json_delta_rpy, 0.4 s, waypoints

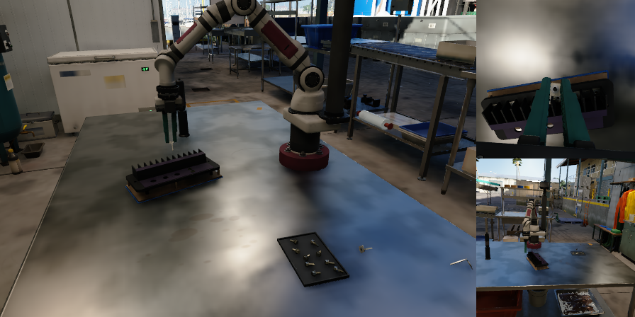R 442 -86 109, 4 -1 -100, -100 -1 -4, 13. Camera 518 965 480, -25 -88 -40, -96 29 -2

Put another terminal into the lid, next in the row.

{"arm": {"position": {"x": 49.7, "y": 35.8, "z": -0.9}, "rotation": {"roll": -0.8, "pitch": 2.3, "yaw": 14.3}, "grip": 0.13}}
